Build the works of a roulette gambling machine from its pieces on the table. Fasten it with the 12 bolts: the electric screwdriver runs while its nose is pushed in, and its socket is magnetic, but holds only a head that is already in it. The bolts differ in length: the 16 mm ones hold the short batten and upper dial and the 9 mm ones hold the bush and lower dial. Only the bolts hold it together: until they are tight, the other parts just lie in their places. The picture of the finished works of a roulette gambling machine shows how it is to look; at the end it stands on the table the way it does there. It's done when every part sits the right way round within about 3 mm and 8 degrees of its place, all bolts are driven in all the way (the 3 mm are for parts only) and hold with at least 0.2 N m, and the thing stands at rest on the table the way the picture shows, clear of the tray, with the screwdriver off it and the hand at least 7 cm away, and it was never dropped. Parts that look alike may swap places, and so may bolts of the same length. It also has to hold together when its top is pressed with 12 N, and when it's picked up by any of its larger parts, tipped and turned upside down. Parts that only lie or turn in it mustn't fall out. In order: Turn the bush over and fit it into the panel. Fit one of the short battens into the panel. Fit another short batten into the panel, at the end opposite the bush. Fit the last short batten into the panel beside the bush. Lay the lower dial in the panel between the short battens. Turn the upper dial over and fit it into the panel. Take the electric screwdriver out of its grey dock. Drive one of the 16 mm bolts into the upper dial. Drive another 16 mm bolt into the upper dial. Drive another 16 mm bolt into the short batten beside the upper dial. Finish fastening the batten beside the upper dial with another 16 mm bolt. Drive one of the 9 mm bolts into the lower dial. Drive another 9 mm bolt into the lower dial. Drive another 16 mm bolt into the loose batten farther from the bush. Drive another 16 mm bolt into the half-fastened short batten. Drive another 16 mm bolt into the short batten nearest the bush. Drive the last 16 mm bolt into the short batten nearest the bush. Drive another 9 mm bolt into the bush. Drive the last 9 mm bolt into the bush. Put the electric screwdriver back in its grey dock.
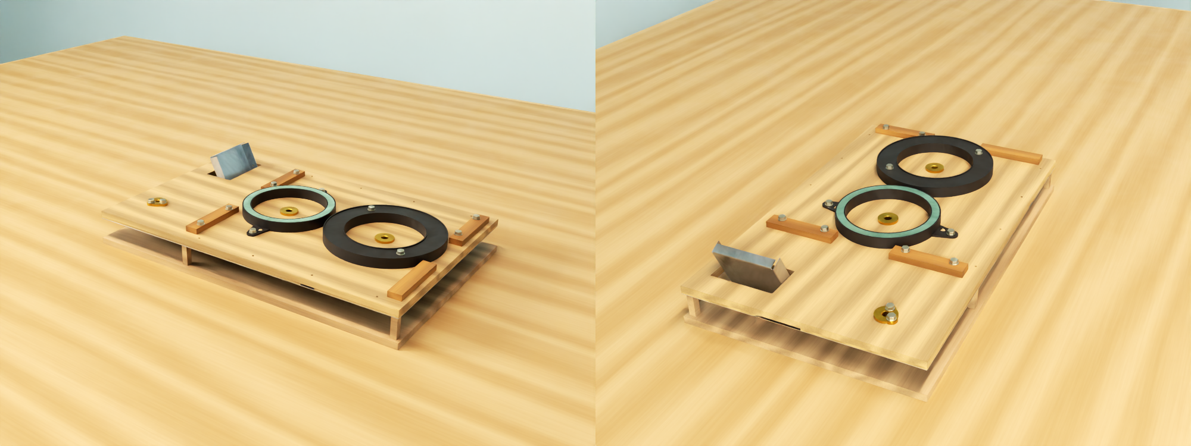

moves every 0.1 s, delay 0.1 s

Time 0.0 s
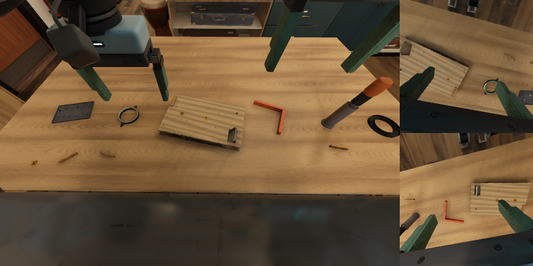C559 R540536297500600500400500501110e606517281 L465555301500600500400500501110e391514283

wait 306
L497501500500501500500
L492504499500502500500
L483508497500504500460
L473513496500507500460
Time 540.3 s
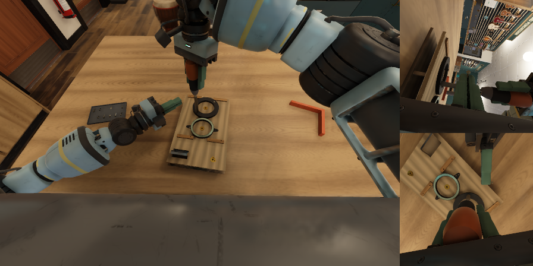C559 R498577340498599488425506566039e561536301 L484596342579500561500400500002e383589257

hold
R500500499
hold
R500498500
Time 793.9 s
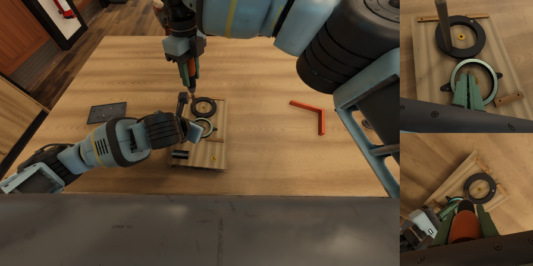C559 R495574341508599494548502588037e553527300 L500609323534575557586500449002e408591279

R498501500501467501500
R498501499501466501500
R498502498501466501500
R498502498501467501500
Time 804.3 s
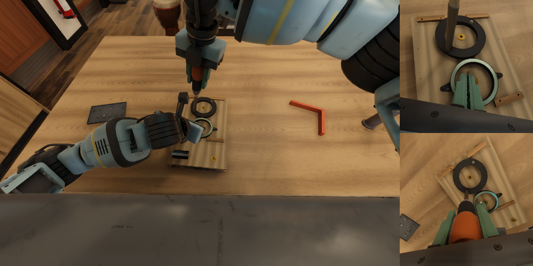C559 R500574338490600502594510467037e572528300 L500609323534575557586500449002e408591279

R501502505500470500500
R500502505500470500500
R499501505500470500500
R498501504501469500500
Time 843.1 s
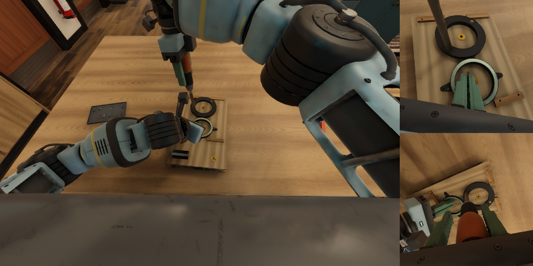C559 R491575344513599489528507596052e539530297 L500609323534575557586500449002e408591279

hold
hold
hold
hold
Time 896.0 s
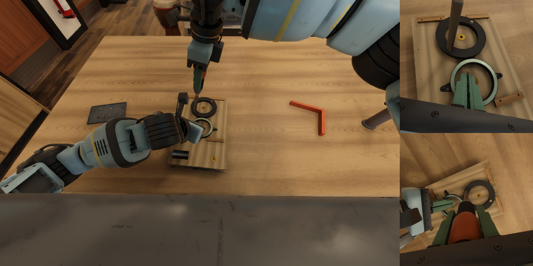C559 R501574338489599502527501596037e575526299 L500609323534574558586500449002e408591278

hold
hold
hold
hold
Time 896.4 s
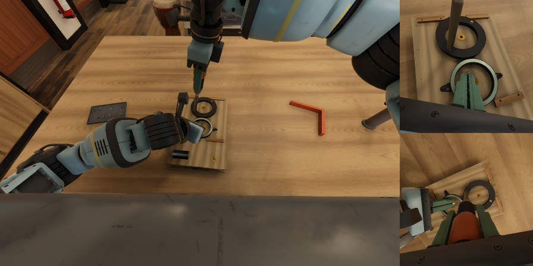C559 R501574338489599502527501596037e575526299 L500609323534574558586500449002e408591278

hold
hold
hold
hold
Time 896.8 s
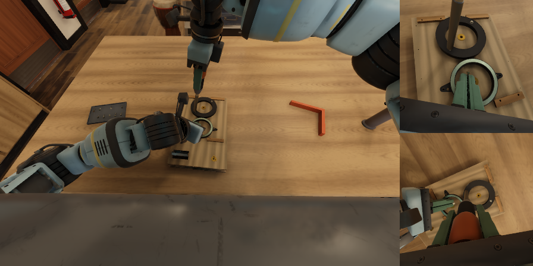C559 R501574338489599502527501596037e575526299 L500609323534574558586500449002e408591278

hold
hold
hold
hold
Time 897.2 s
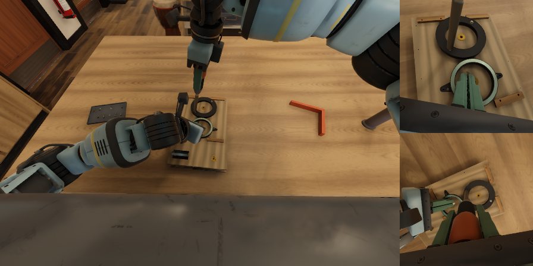C559 R501574338489599502527501596037e575526299 L500609323534574558586500449002e408591278

hold
hold
hold
hold
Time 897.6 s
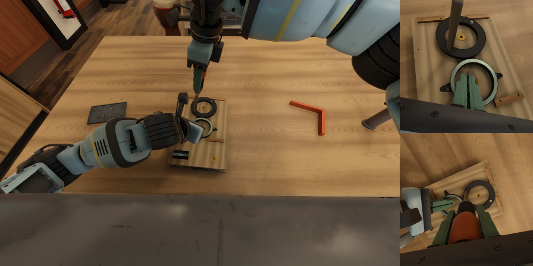C559 R501574338489599502527501596037e575526299 L500609323534574558586500449002e408591278

hold
hold
hold
hold
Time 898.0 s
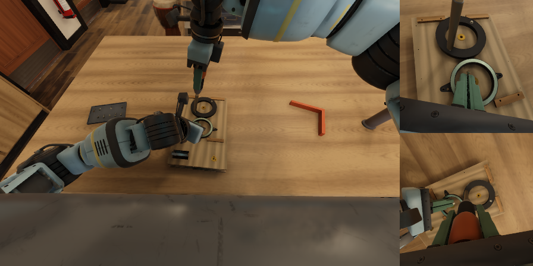C559 R501574338489599502527501596037e575526299 L500609323534574558586500449002e408591278

hold
hold
hold
hold
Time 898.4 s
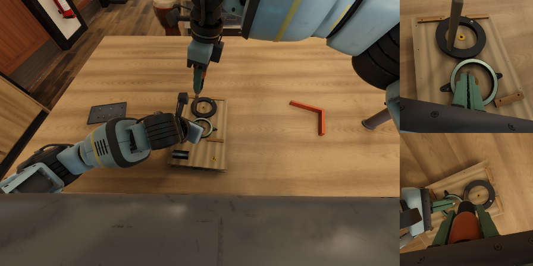C559 R501574338489599502527501596037e575526299 L500609323534574558586500449002e408591278

hold
hold
hold
hold
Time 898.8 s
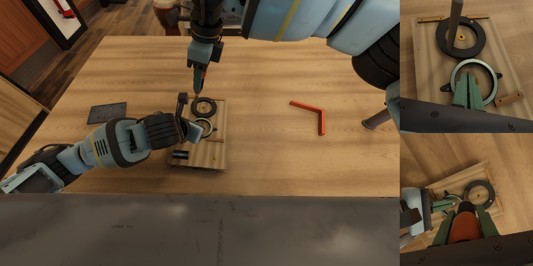C559 R501574338489599502527501596037e575526299 L500609323534574558586500449002e408591278

hold
hold
R500498501
R500496501
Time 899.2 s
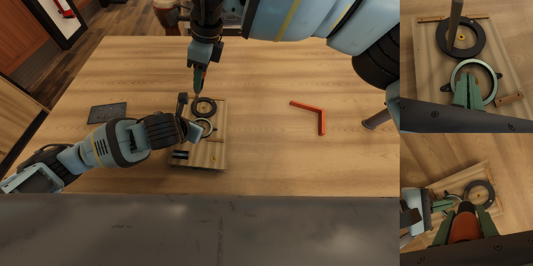C559 R501574338489599502527501596037e575526299 L500609323534574558586500449002e408591278

R500495500
R500496500
R500495500
R499493500
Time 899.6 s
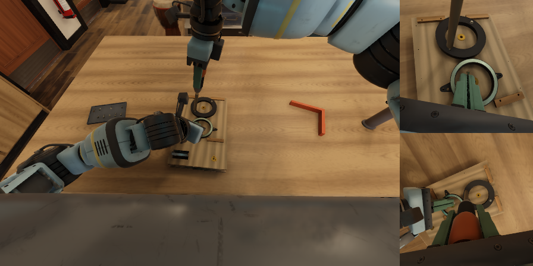C559 R501572338489599503527501596037e574525299 L500609323534574558586500449002e408591278

R499492500
R500492500
R500494500
R500496501
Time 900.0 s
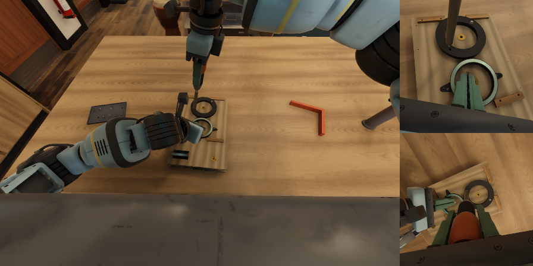C559 R501569337489599503527501596037e574523299 L500609323534574558586500449002e408591278

R500497501
R500498500
hold
hold
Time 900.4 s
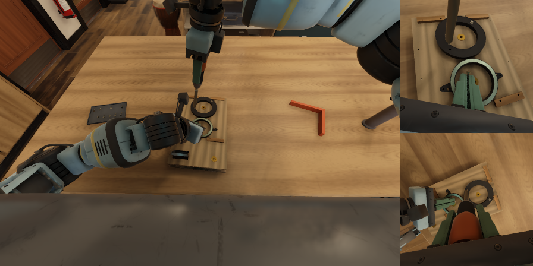C559 R501568337489599502527501596037e574523299 L500609323534574558586500449002e408591278

hold
hold
hold
hold
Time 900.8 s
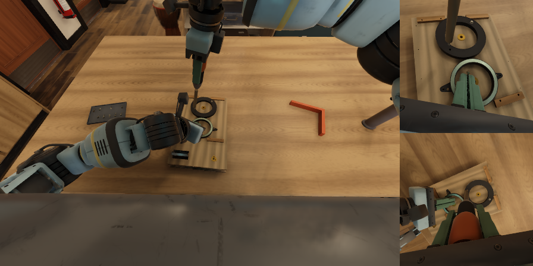C559 R501568337489599503527501596037e574523299 L500609323534574558586500449002e408591278

hold
hold
hold
hold
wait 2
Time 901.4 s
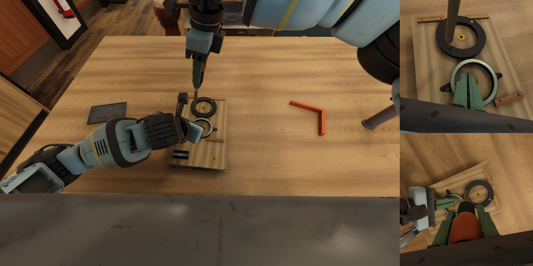C559 R501568337489599503527501596037e574523299 L500609323534574558586500449002e408591278

hold
hold
hold
hold
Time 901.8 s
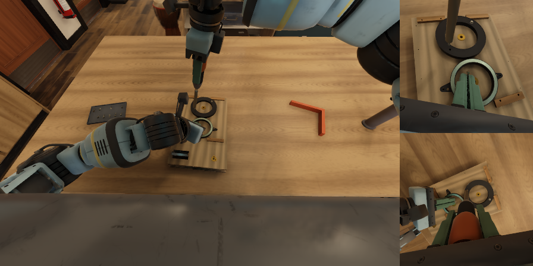C559 R501568337489599503527501596037e574523299 L500609323534574558586500449002e408591278

hold
hold
hold
hold
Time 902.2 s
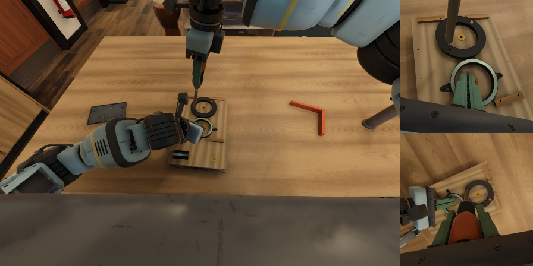C559 R501568337489599503527501596037e574523299 L500609323534574558586500449002e408591278

hold
hold
hold
hold
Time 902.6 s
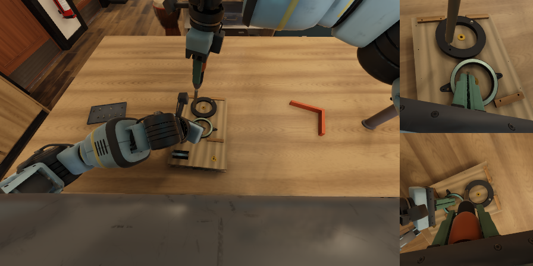C559 R501568337489599503527501596037e574523299 L500609323534574558586500449002e408591278

hold
hold
hold
hold
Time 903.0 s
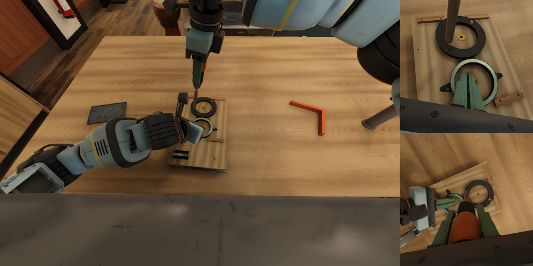C559 R501568337489599503527501596037e574523299 L500609323534574558586500449002e408591278

hold
hold
hold
hold
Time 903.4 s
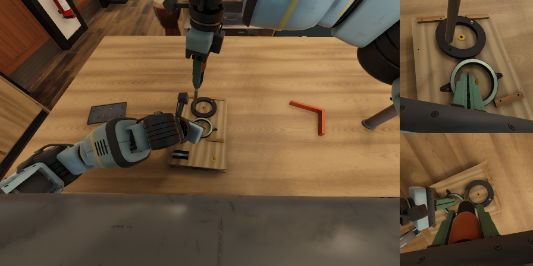C559 R501568337489599503527501596037e574523299 L500609323534574558586500449002e408591278

hold
hold
hold
hold
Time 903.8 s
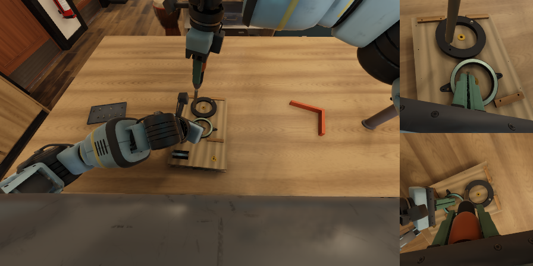C559 R501568337489599503527501596037e574523299 L500609323534574558586500449002e408591278

hold
hold
hold
hold
